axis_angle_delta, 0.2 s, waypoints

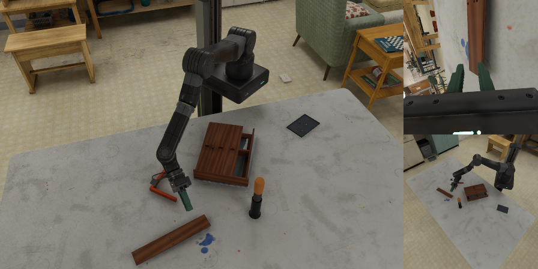R 391 -709 74, 78 -26 -57, -54 18 -82, 24. Base. Camera 926 -1146 1172, -50 49 -71, 72 69 -3

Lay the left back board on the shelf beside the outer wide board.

position: 0.4 -0.1 -0.8
base: 0.0 0.0 0.0
